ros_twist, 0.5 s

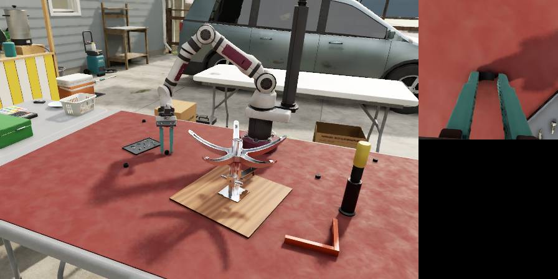R 235 -333 18, 41 21 -89, 44 -90 0, 26. Camera 1217 218 557, -86 -32 -40, -36 93 3

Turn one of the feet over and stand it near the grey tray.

twist: {linear: {x: -0.003, y: -0.003, z: -0.006}, angular: {x: 0.13, y: -0.27, z: -0.01}}
gripper: {position: 0.014}
